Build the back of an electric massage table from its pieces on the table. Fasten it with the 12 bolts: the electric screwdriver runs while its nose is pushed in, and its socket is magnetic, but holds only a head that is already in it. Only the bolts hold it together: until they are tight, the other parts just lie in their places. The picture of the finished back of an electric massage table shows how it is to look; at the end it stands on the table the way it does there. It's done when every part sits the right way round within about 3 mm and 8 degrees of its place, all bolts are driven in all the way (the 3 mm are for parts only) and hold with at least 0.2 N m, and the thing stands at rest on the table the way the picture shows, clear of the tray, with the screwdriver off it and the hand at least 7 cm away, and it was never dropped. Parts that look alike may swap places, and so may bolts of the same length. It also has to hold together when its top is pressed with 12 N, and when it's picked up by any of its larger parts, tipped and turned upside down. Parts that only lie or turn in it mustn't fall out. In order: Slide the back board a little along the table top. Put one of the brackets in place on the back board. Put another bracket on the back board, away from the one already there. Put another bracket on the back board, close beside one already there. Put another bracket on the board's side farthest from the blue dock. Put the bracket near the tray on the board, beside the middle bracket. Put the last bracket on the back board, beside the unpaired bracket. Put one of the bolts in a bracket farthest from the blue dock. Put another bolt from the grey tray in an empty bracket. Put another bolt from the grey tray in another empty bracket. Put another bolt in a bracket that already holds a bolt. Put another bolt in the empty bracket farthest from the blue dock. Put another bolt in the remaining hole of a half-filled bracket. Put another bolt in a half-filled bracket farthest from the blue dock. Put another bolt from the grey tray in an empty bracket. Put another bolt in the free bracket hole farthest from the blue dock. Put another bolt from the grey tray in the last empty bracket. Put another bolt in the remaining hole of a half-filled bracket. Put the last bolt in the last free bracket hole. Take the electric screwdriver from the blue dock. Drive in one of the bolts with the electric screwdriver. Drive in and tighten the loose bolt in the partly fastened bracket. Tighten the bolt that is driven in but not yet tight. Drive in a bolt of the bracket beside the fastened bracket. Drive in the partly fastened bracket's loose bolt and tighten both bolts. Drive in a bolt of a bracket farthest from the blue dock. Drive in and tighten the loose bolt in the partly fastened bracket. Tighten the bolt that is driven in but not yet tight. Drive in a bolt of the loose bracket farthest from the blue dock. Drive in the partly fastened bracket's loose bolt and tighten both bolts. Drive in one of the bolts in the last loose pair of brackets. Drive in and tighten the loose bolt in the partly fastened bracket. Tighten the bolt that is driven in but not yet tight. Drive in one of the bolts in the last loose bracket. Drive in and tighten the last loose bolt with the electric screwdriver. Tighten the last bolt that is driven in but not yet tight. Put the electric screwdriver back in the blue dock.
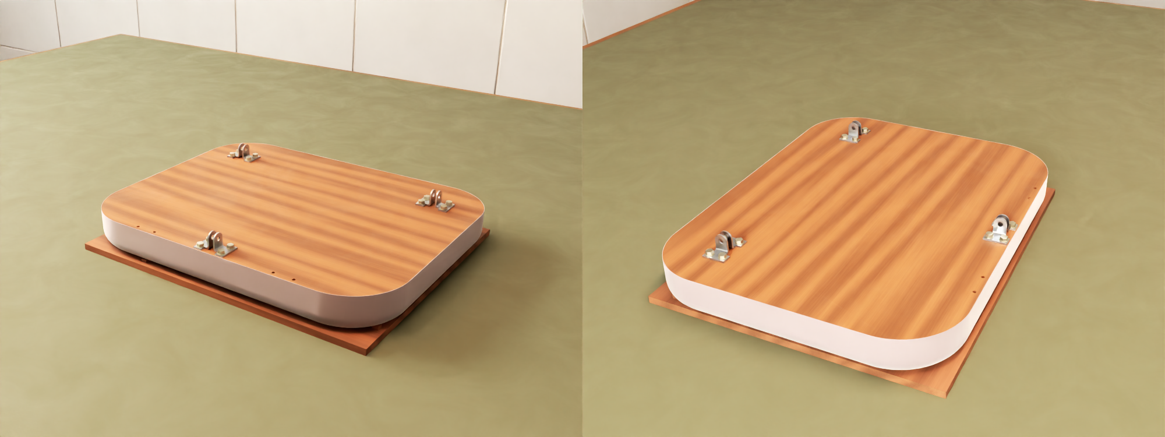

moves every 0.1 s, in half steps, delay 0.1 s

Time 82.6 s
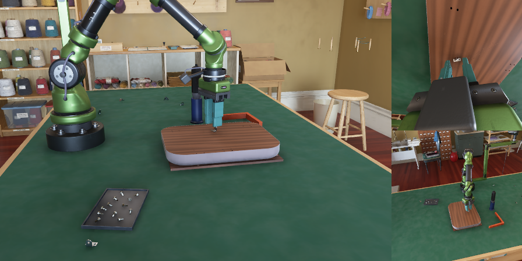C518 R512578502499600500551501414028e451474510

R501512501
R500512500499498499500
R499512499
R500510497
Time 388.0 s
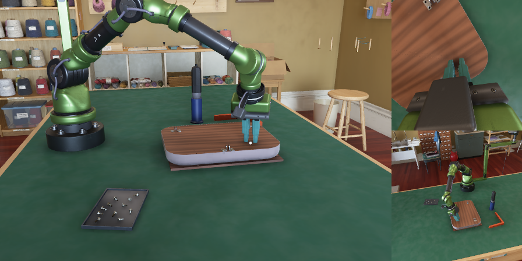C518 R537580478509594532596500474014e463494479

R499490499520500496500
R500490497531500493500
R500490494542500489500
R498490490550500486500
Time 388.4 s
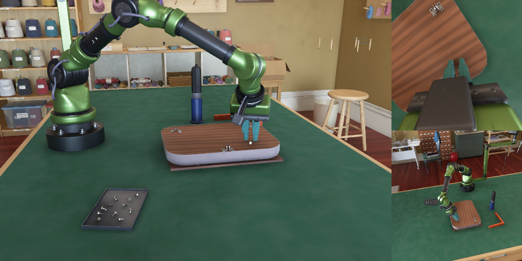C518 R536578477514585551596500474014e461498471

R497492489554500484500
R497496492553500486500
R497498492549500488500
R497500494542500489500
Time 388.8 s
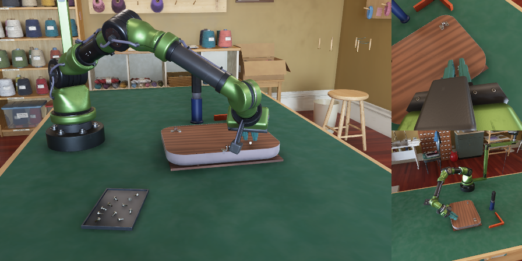C518 R536577475521558579597500474014e459511458

R498502496536500490500
R500504497529500491500
R501504496521500495500
R501506499511500497500
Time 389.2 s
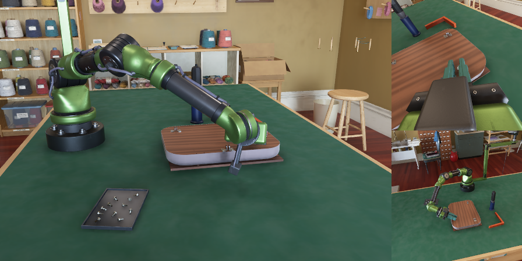C518 R536577474524538589597500474014e458522453

R500506500
hold
R499502501
hold
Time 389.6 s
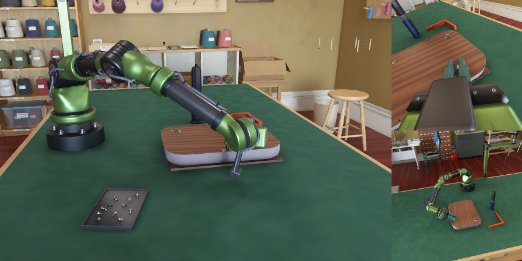C518 R536578474524536590597500474014e458524453

hold
hold
hold
R500500500500500500496
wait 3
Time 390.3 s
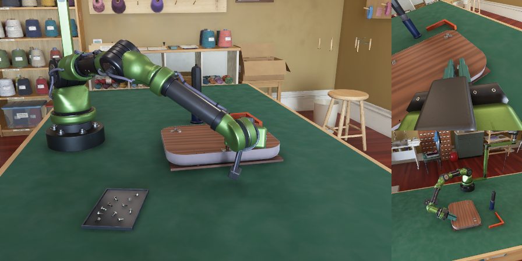C518 R536578475524536590597500474010e458524453

R500500500500500500497
hold
R500500500500500500497
hold
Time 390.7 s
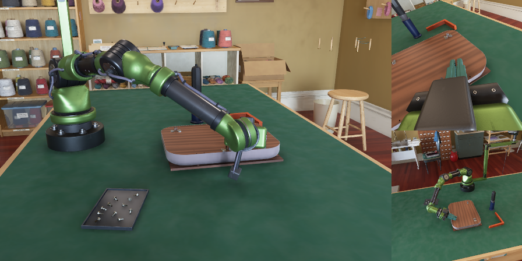C518 R536578475524536590597500474005e458524453

hold
R500500500500500500505
hold
hold
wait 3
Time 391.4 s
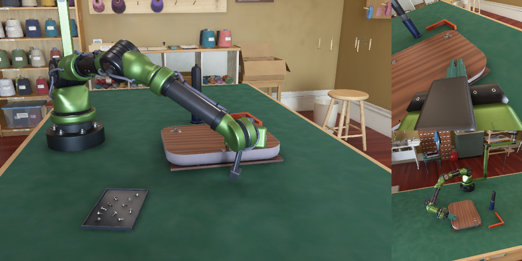C518 R536578475524536590597500474005e458524453

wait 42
R501496499
R501486499
R499476499492502503500e499460513
R494470500478504507500e497422527
R490468496461508511500
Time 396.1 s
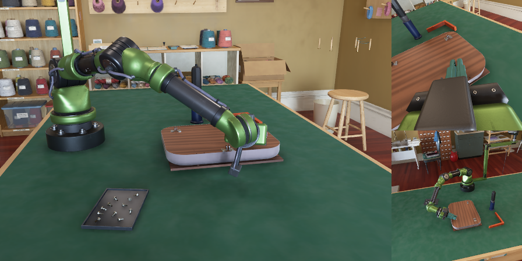C518 R535575474525540588596500473005e458515455

R484474491447512517500
R477482487437512522500
R472488486432512525500
R471494485432514528500
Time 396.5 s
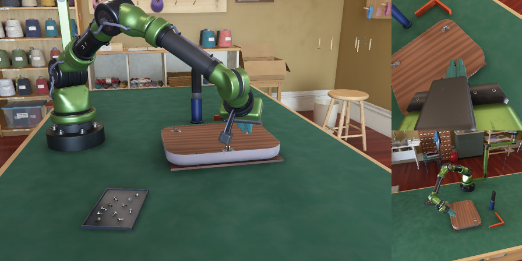C518 R531570472523574563594500465005e454491469

R472500483435514527500
R475504486441514527500
R478508488448512525500
R482514490454510524500
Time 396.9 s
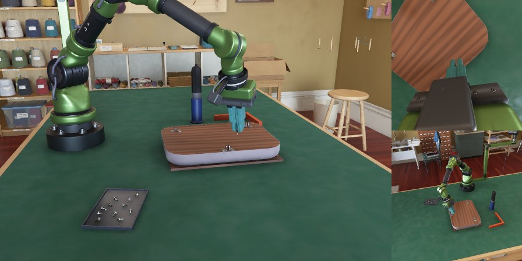C518 R526570469510597520589500455005e455481486

R488518492461508522500
R494522495472506516500
R497524497483504509500
R499520499490502505500
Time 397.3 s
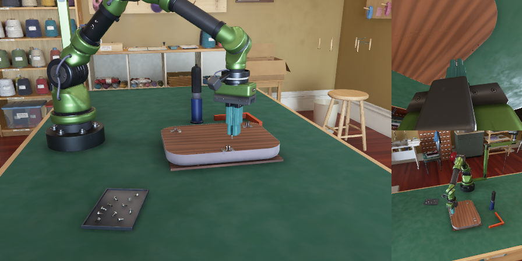C518 R523573468498600497587500451005e459482493

hold
hold
hold
hold
hold
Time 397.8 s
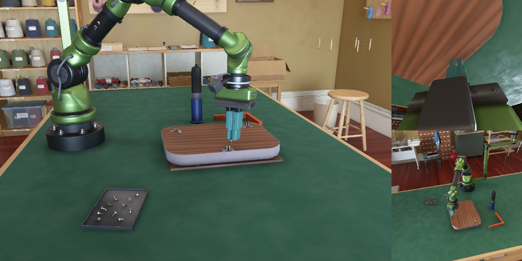C518 R523576468496600492587500450005e460483495

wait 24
R500504500
R500508500
R499510501
R500508503
